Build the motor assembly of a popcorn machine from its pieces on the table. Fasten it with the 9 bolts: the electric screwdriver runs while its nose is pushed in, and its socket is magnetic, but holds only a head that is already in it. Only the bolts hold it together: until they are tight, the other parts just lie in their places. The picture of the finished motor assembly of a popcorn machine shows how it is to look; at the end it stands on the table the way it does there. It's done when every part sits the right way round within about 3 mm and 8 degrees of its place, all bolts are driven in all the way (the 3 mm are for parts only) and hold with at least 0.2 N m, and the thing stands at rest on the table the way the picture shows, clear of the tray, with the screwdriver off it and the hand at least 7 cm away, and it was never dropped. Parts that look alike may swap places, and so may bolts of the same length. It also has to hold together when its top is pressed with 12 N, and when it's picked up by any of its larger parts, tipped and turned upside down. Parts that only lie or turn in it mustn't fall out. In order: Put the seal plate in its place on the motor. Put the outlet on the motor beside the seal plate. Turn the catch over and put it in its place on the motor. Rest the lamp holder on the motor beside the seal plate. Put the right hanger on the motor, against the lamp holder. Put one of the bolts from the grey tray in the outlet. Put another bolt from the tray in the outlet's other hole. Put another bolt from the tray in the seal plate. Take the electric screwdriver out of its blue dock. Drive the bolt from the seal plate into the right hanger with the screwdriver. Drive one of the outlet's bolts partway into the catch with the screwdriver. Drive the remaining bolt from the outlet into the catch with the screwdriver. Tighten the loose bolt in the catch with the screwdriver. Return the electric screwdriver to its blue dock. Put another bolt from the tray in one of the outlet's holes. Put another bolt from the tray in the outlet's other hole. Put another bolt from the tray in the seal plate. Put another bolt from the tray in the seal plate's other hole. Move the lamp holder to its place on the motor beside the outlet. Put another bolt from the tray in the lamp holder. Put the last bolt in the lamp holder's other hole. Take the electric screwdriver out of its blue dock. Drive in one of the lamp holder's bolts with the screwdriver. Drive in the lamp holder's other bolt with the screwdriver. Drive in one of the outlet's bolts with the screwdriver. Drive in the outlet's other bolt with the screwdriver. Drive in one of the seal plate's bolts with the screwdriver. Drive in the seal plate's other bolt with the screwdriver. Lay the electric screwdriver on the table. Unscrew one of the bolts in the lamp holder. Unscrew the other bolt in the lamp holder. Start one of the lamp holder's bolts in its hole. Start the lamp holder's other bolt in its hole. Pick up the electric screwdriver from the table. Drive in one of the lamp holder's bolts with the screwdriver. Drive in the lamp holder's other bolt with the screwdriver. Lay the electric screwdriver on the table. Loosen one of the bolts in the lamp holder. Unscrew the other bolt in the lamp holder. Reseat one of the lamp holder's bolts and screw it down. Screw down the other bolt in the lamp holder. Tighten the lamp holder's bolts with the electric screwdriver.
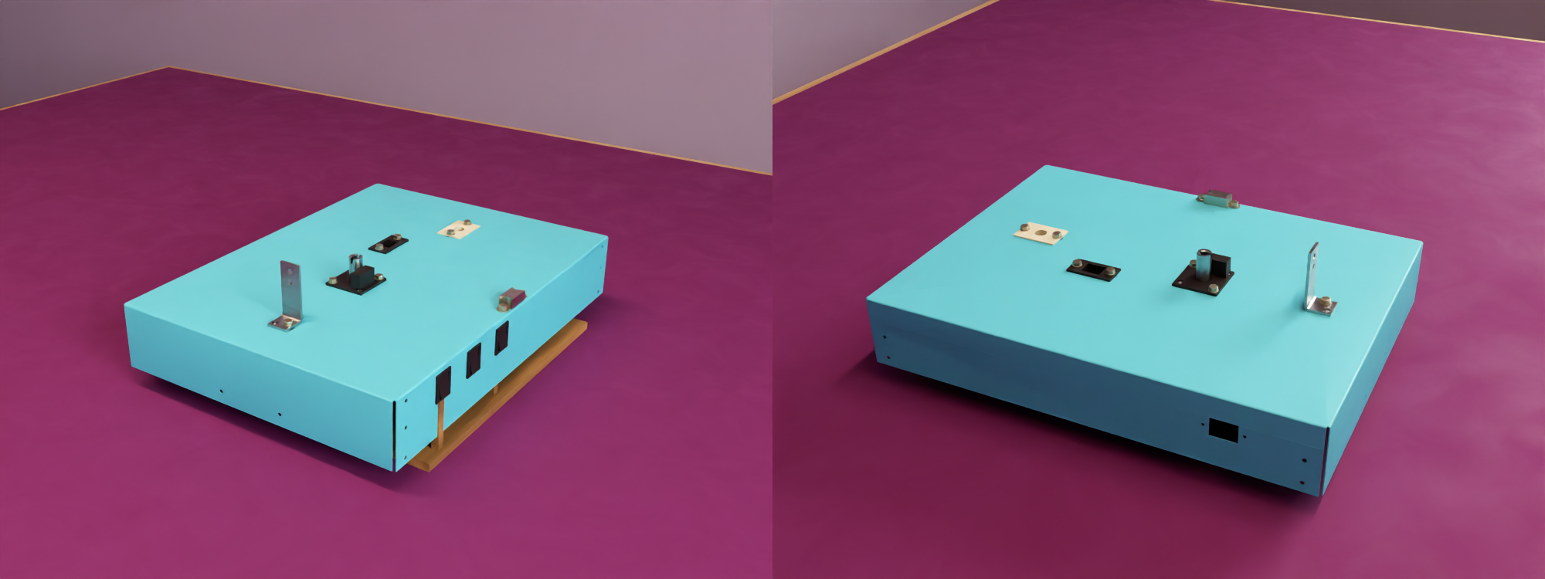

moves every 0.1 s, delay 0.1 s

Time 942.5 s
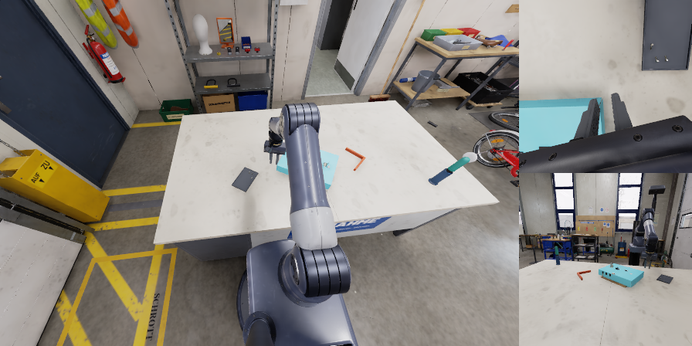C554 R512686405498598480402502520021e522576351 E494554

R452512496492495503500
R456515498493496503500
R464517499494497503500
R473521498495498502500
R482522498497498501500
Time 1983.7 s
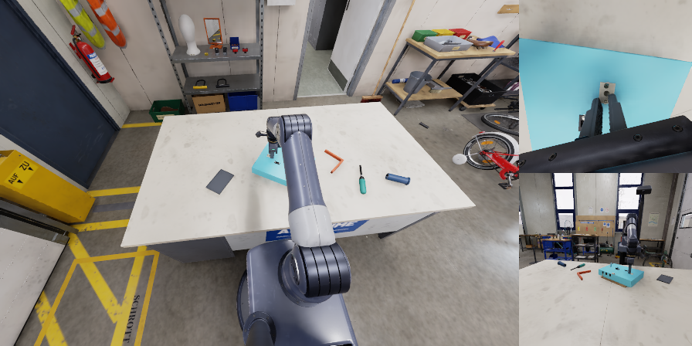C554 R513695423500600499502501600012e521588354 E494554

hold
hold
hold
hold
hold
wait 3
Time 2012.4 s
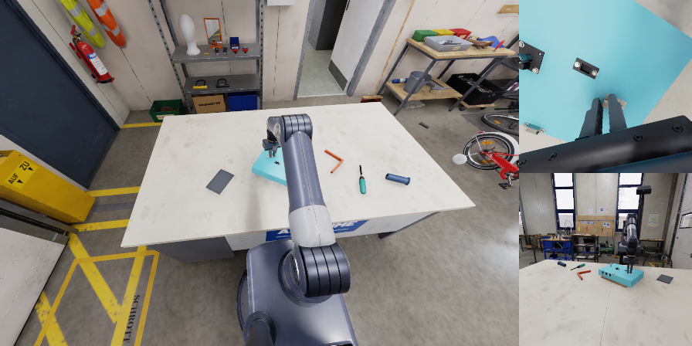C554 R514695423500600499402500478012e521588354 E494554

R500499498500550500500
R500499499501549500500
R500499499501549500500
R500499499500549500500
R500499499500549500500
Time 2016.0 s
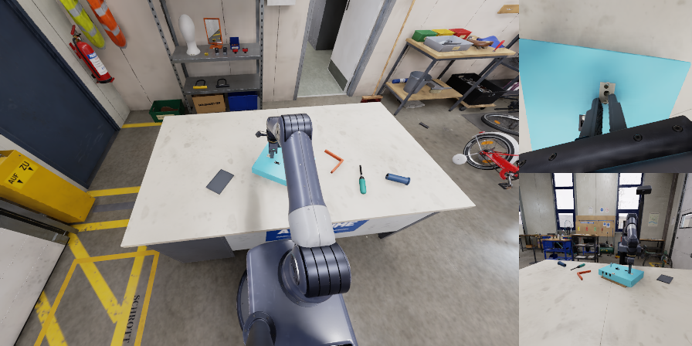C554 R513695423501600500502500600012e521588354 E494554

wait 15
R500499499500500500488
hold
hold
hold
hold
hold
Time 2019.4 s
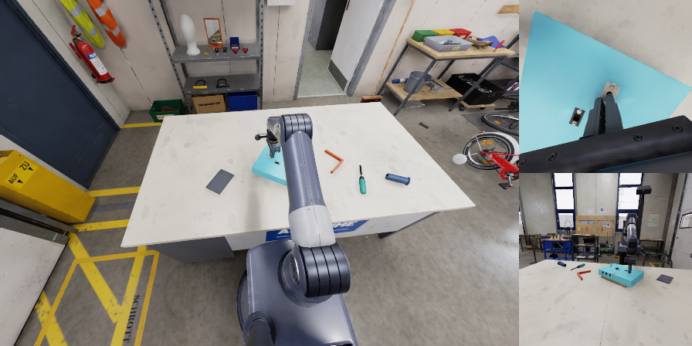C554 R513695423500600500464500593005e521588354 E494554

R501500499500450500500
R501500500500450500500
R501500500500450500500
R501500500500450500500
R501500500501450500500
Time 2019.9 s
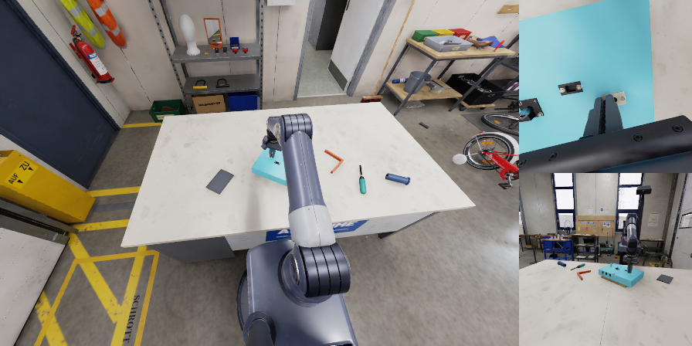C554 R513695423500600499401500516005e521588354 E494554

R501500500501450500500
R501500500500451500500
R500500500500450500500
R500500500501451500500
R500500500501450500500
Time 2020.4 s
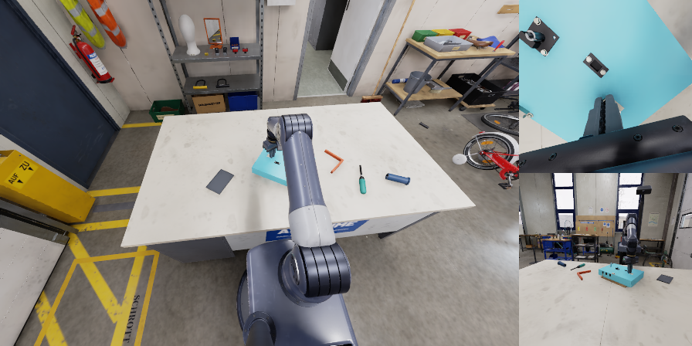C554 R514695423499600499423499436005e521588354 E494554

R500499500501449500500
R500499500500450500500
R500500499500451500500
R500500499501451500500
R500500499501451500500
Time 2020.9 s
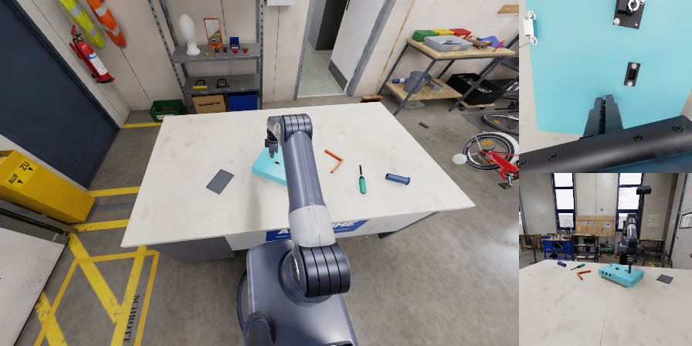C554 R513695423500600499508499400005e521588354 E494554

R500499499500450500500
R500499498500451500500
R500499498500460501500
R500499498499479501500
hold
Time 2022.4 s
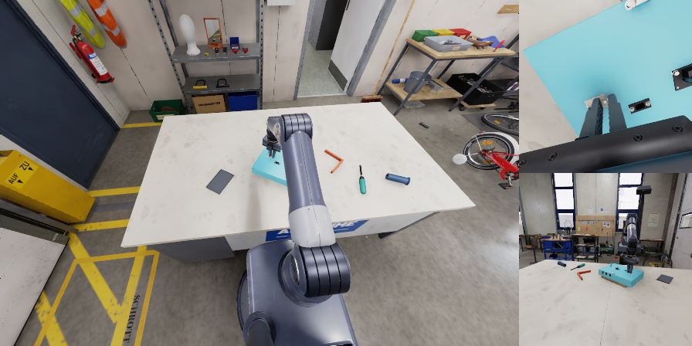C554 R513695423500600499585499448012e521588354 E494554

R500499499500521500500
R501499500501540500500
R501499500501549500500
R501499499500549500500
R500499499500550500500
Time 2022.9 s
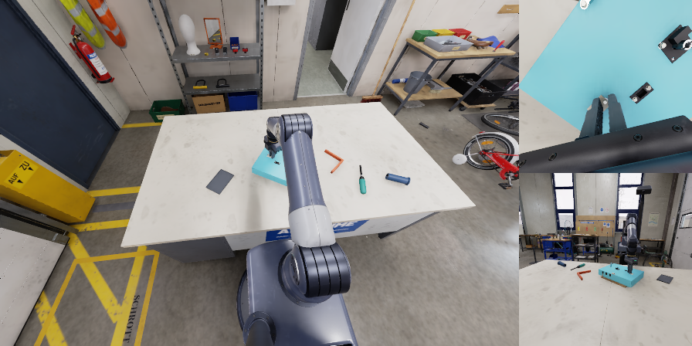C554 R513695423500600499550500413012e521588354 E494554

R500499499500550500500
R500499500500549500500
R500499500500549500500
R501500499500550500500
R501500498500550500500
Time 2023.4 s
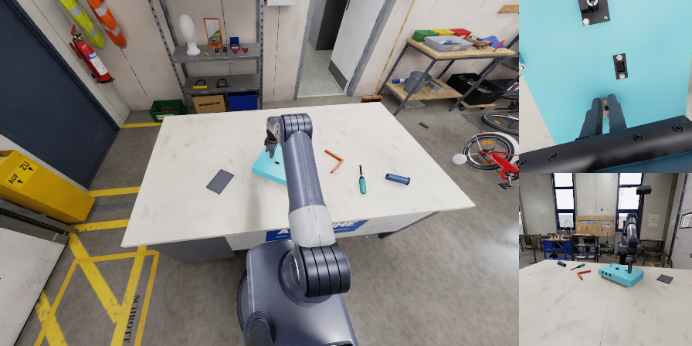C554 R513695423500600499458499409012e521588354 E494554

R501499498500550500500
R501499499500550500500
R501499499500550500500
R501500499501550500500
R501499499501549500500
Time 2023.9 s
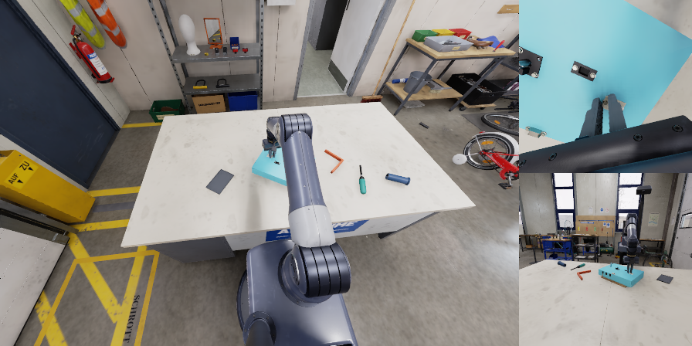C554 R513695423500600499402500482012e521588354 E494554

R500499499500550500500
R500499500500550500500
R500499500500550500500
R501499499500550500500
R501499499501549500500
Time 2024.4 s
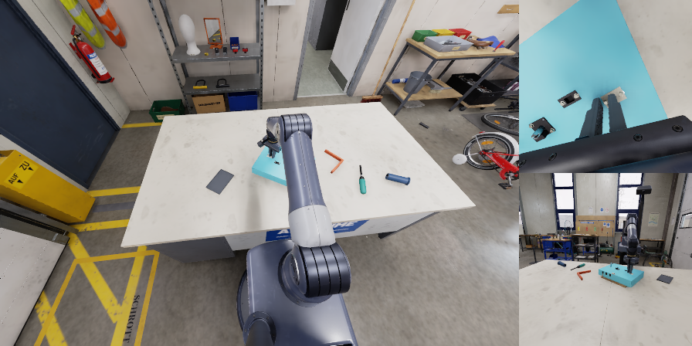C554 R513695423500600499435501576012e521588354 E494554

R501499499501550500500
R500499499500546501500
R500499499500528501500
R501499499500510500500
hold
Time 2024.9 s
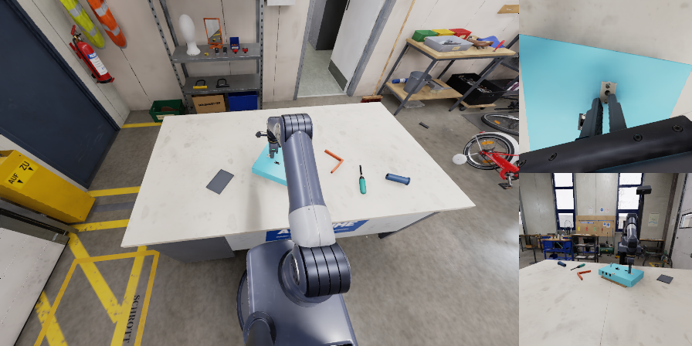C554 R513695423500600499502501600012e521588354 E494554

hold
hold
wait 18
R500500500
hold
R500499500
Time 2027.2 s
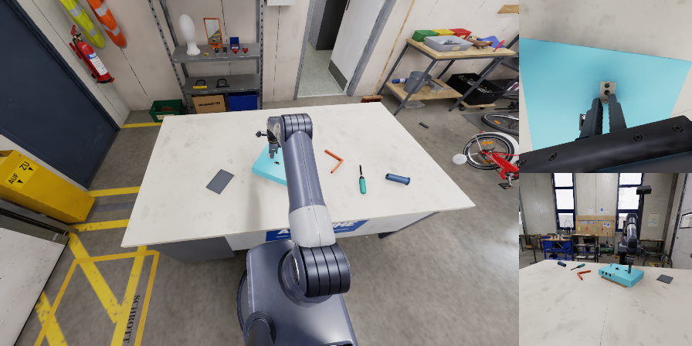C554 R513695423500600499503501600012e521588354 E494554

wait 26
R500499499500500500488
hold
hold
hold
hold
hold
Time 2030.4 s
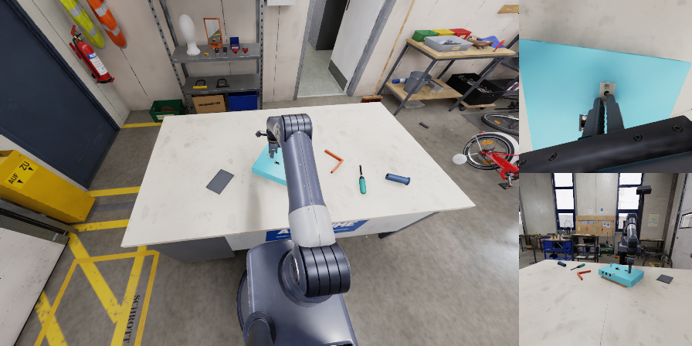C554 R513695423500600499503501600005e521588354 E494554

hold
hold
hold
hold
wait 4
R501500500500492500500
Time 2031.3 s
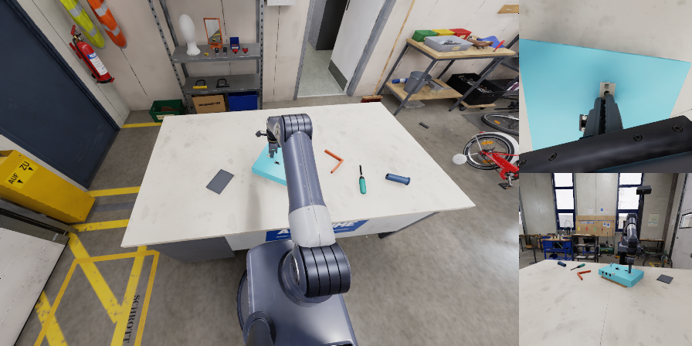C554 R513695423500600499503501600005e521588354 E494554

R500500500500473500500
R500500499501457500500
R500499499501451500500
R500499499500450500500
R500500500500450500500
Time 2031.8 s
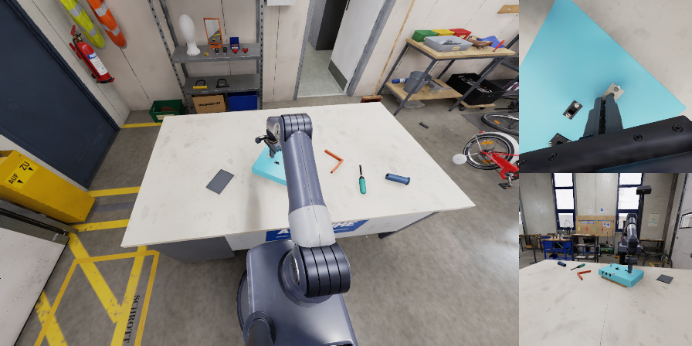C554 R513695423500600500433501574005e521588354 E494554

R500500500500451500500
R500500500500451501500
R500500500500450501500
R500500500500450500500
R500500500501450500500
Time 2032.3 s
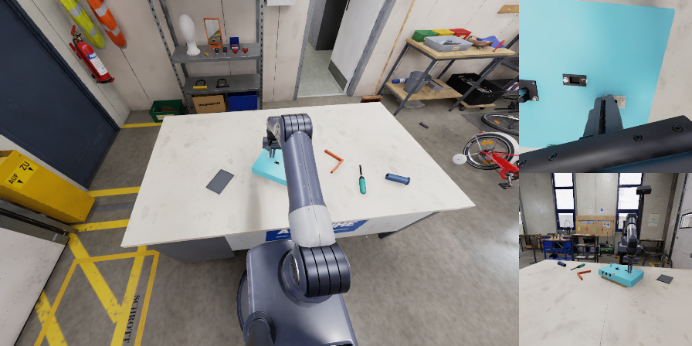C554 R513695423500600499401500489005e521588354 E494554

R500500501501450501500
R500500501500450501500
R500500501500450500500
R499500500501451500500
R500499500501450500500
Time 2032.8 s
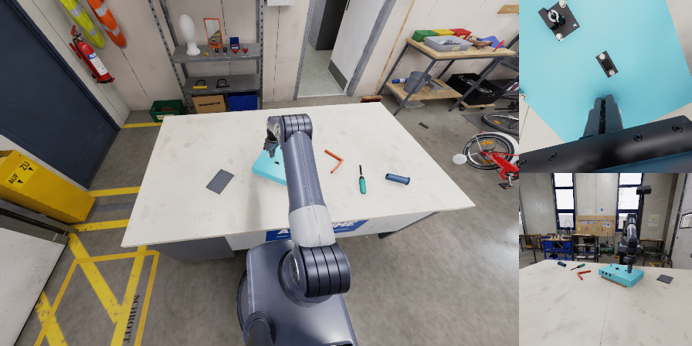C554 R514695423500600499443499418005e521588354 E494554

R500499500501451501500
R499499500500451501500
R499500500500451500500
R499500499501450500500
R500500499501450501500
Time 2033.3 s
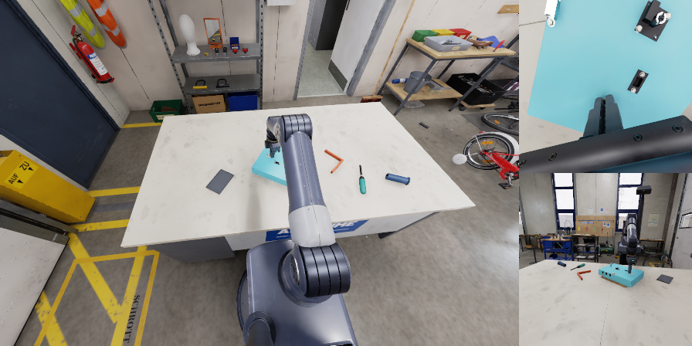C554 R513695423500600499534499406005e521588354 E494554

R500500499500450501500
R500500499500458500500
R500500499500478500500
hold
hold
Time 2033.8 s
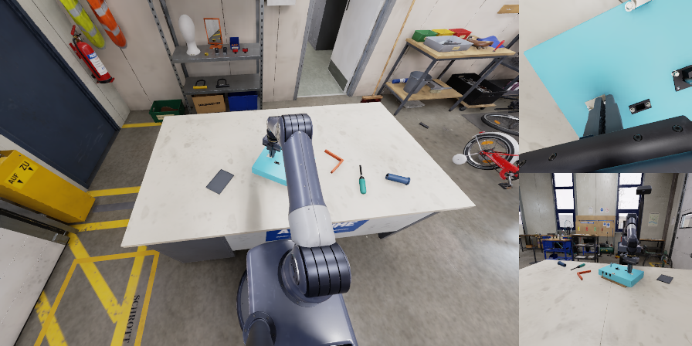C554 R513695423500600499586499448005e521588354 E494554

hold
hold
hold
hold
hold
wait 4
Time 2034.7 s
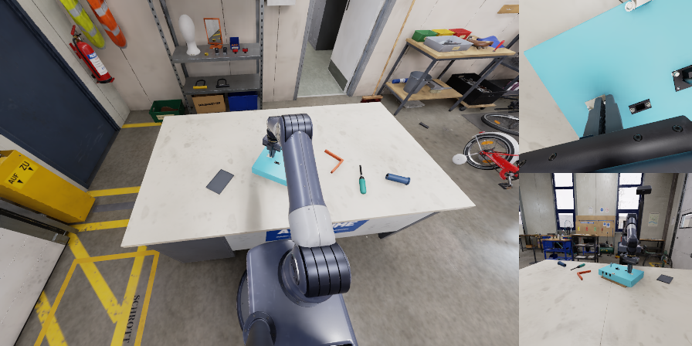C554 R513695423500600499585500448005e521588354 E494554

hold
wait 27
R500500499500500500514
R500500499500500500507
hold
hold
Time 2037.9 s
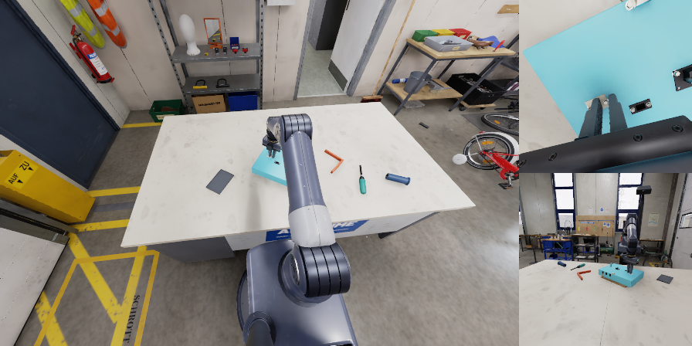C554 R513695423500600499585499448012e521588354 E494554

R500498500500508500500
R500498500500527500500
R500499499500543500500
R500499499501549500500
R501499499501550500500
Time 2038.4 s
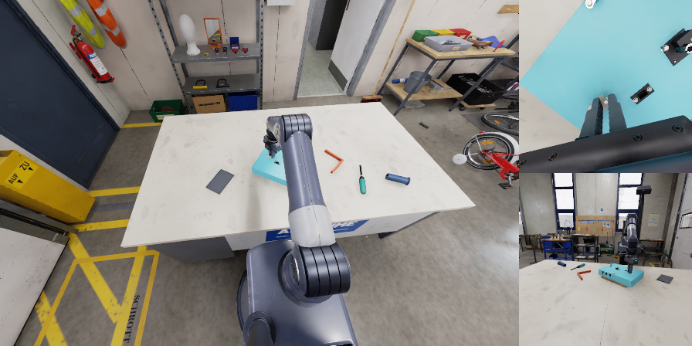C554 R513695423500600499553499415012e521588354 E494554

R501499499500550500500
R501499499500549500500
R500499499500550500500
R500499499500549500500
R501500499500550500500
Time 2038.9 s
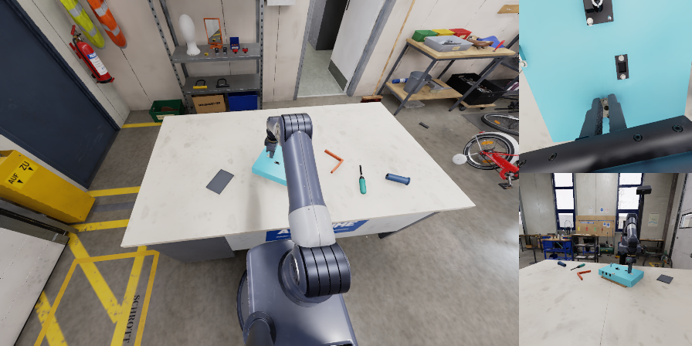C554 R513695423500600499452499412012e521588354 E494554

R501500499500549500500
R501500499500550500500
R500499499500550500500
R500499499500550500500
R500499500501550500500
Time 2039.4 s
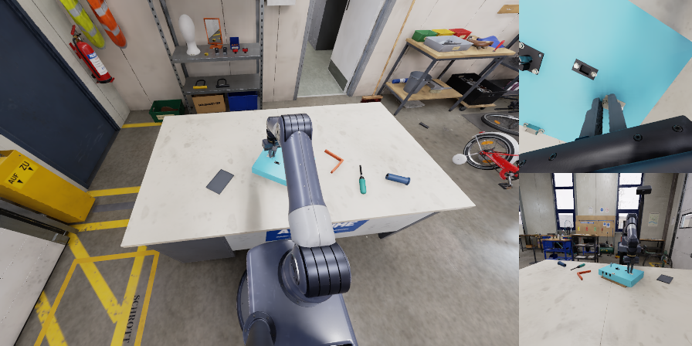C554 R513695423500600499401500488012e521588354 E494554

R501500500501549500500
R501499499500549500500
R501499499500550501500
R500499499500550500500
R500499499500550500500
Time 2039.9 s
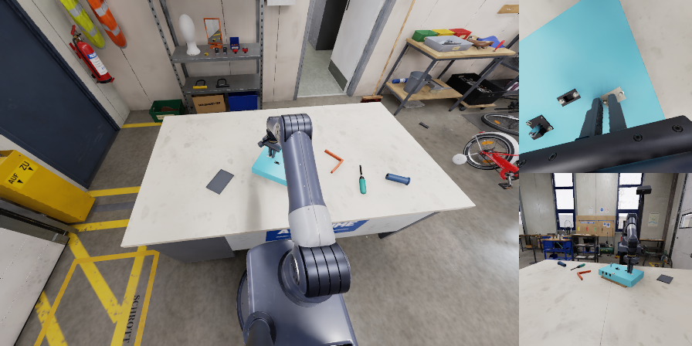C554 R513695423500600499426500567012e521588354 E494554

R500499499500550500500
R501499499500549500500
R501499499501541500500
R500499499501522500500
R500499499
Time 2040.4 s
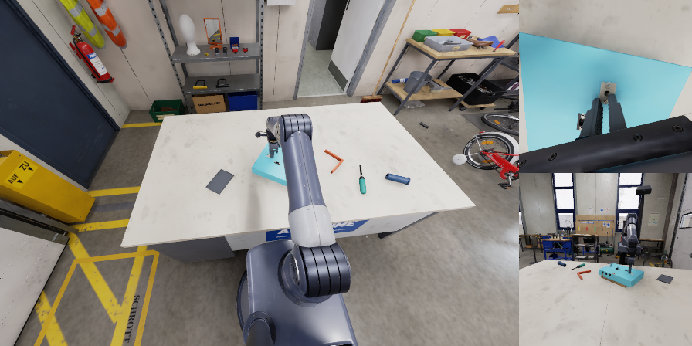C554 R513695423500600500501500600012e521588354 E494554

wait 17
R501499499
hold
hold
R501499500
hold
R501500499
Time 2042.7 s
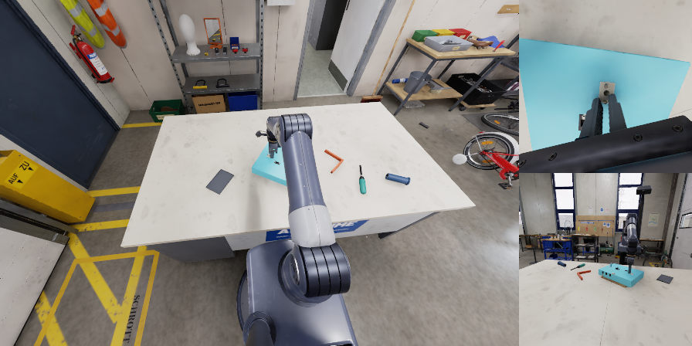C554 R513695423500600500502500600012e521588354 E494554

hold
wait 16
R500499499500500500488
hold
hold
hold
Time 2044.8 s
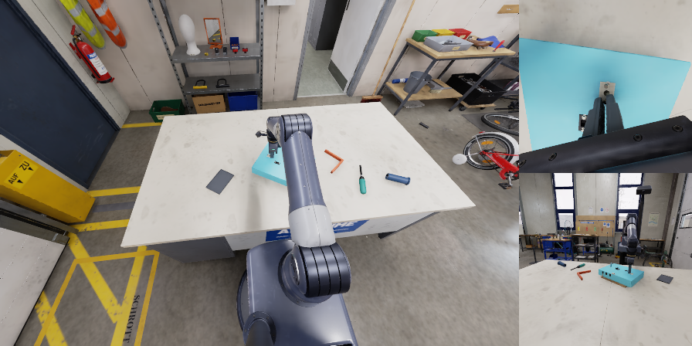C554 R513695423500600499502501600006e521588354 E494554

hold
hold
hold
hold
hold
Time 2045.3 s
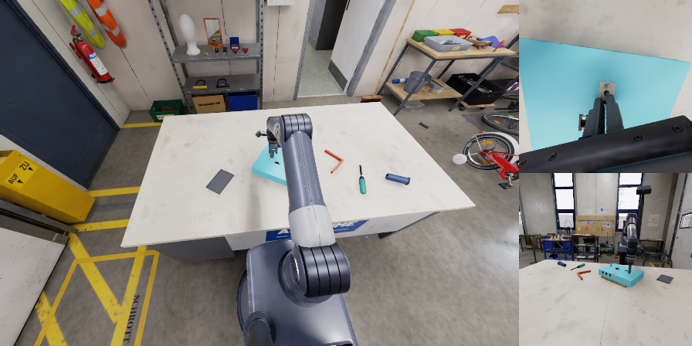C554 R513695423500600499502500600006e521588354 E494554

hold
hold
hold
R501499499500487500500
R500499499500466500500
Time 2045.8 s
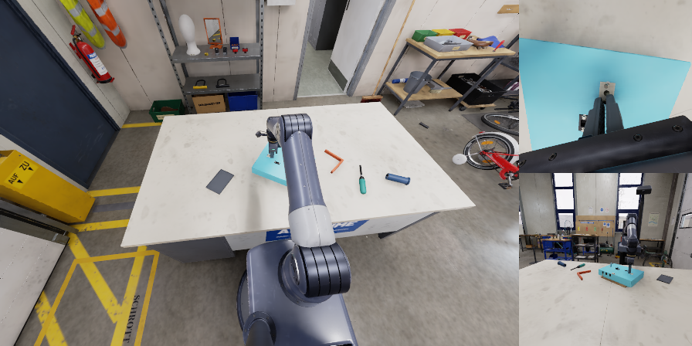C554 R513695423500600499500501600006e521588354 E494554

R500499499500454500500
R500499499500451500500
R500499499500451500500
R500500500500451500500
R500500499499450500500
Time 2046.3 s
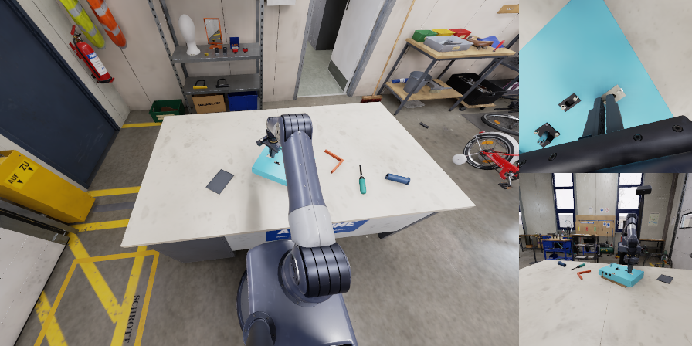C554 R513695423500600500417500556006e521588354 E494554

R500499499500451500500
R500499499500450500500
R500499499500450500500
R500499499500450500500
R501499499500450500500
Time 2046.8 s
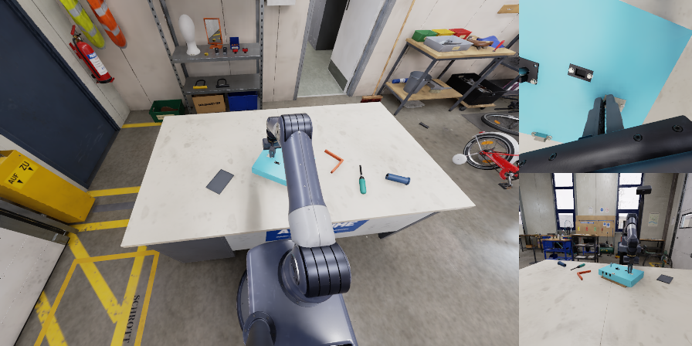C554 R513695423500600500403500474006e521588354 E494554

R501499499500451500500
R501499500500451500500
R501499500500450500500
R501499499500450500500
R501499499500451500500
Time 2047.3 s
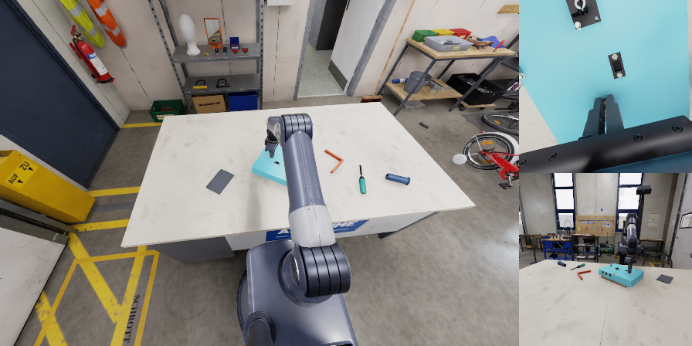C554 R513695423499600499474499403006e521588354 E494554

R501499499500450500500
R501499499500450500500
R501499499500451500500
R501500499501451500500
R501500499501451500500
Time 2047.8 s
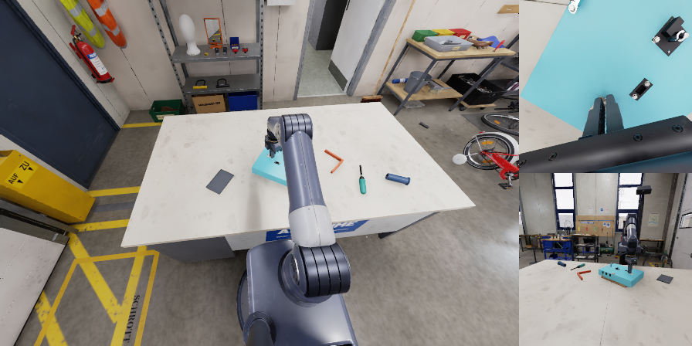C554 R513695423499600499564500423006e521588354 E494554

R501500499500464500500
R501500499500483500500
hold
hold
hold
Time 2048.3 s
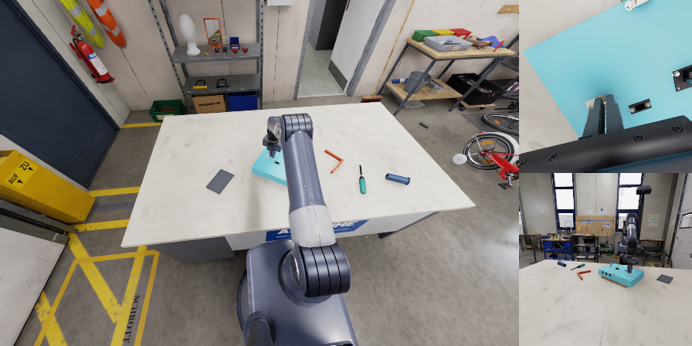C554 R513695423499600499585500448006e521588354 E494554

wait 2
R501500499500500499514
R501500499500500499506
R500499500
R500498500500513500500
R500499499500534500500
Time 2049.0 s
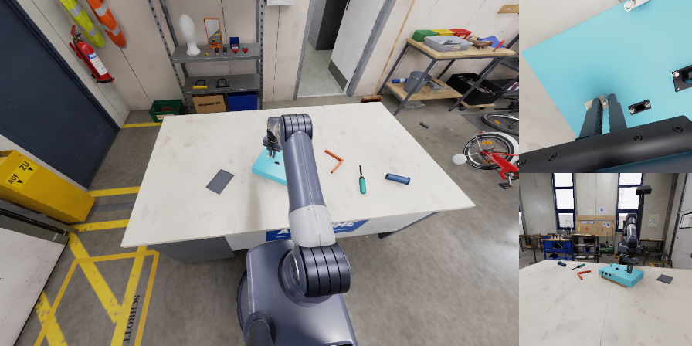C554 R514695423500600499585500448012e521588354 E494554

R500499499500546500500
R500499500500550500500
R500499500500550500500
R500499499500549500500
R500499499501549500500
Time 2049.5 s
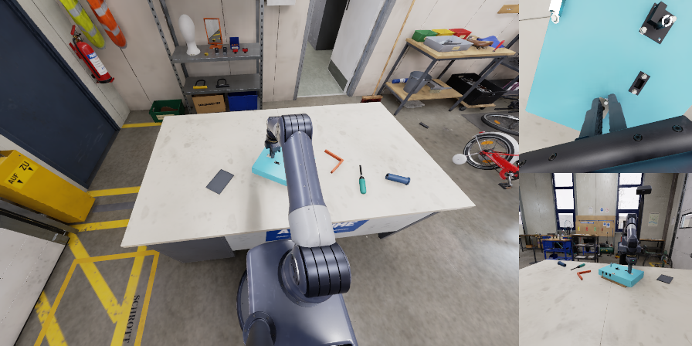C554 R513695423500600499511499401012e521588354 E494554

R501499499501549500500
R501499499500550500500
R501499499500550500500
R500499500500549500500
R500499500500549501500
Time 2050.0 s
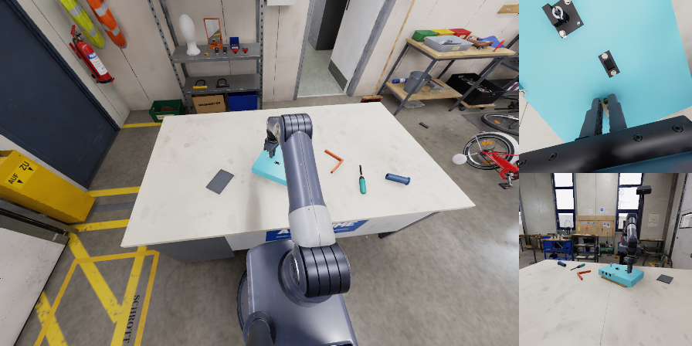C554 R514695423500600500426500433012e521588354 E494554

R501500499500550501500
R501499499500550500500
R500499499500549500500
R500499499500549500500
R501499499500550500500
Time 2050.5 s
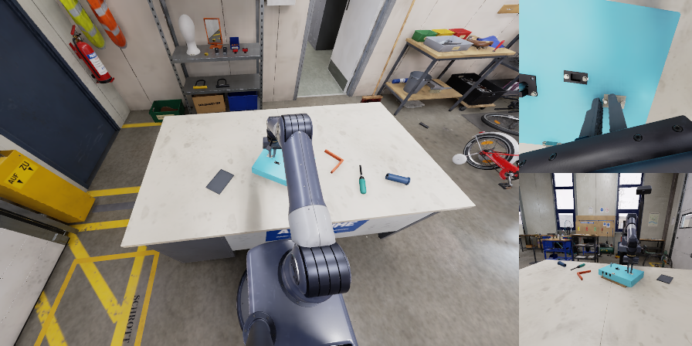C554 R513695423500600500401500512012e521588354 E494554

R501499499500550500500
R500499499500549500500
R500499500500550500500
R500500500500549500500
R500500499500550500500
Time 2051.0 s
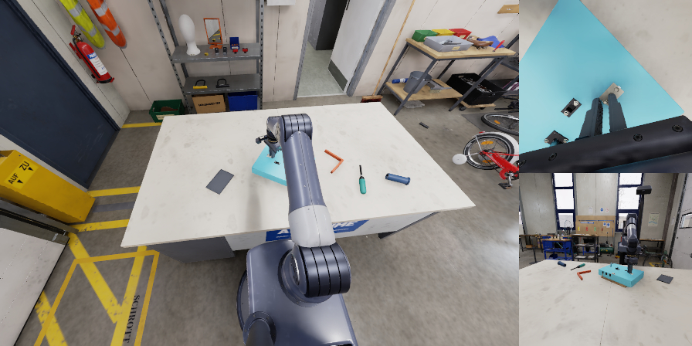C554 R513695423500600499461501592012e521589354 E494554

R500499499500537500500
R501499499501517500500
hold
hold
R500499500
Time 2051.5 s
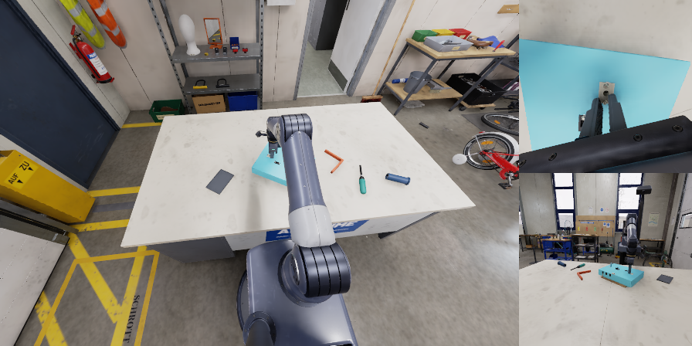C554 R513695423500600500503500600012e521588354 E494554

hold
R500499499
hold
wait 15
R501499498
hold
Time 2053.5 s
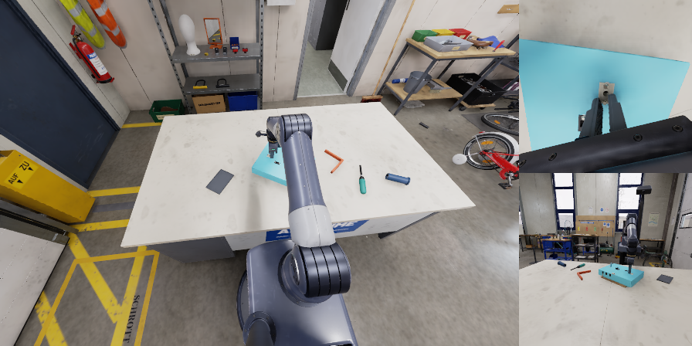C554 R513695423500600500503500600012e521588354 E494554

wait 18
R500499499500500500488
hold
hold
hold
hold
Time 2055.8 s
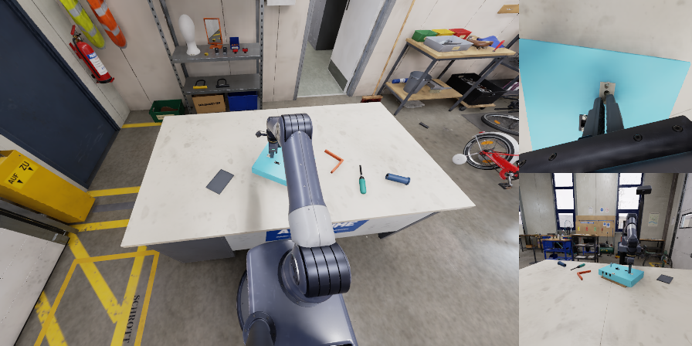C554 R513695423500600500503500600006e521588354 E494554

hold
hold
hold
hold
hold
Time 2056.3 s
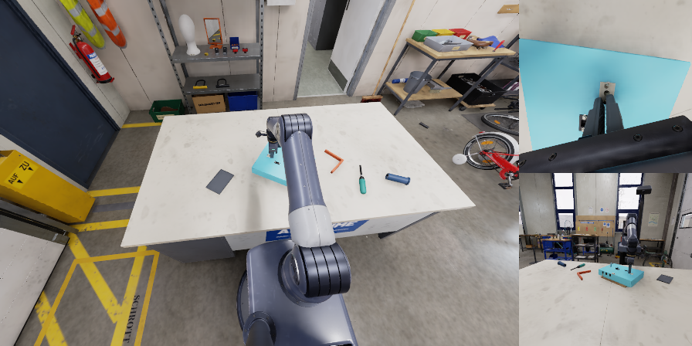C554 R513695423500600500503500600006e521588354 E494554

hold
hold
R501500499500499500500
R500500499500485500500
R500500499500465500500
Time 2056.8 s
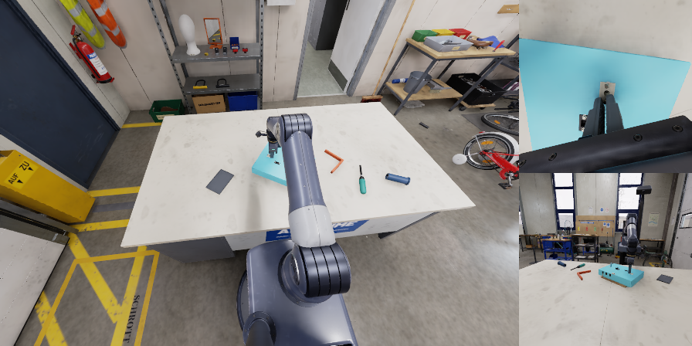C554 R513695423500600500502500600006e521588354 E494554

R500499499500453500500
R500499498500451500500
R500499499500451500500
R500499499499451500500
R500499499499450500500
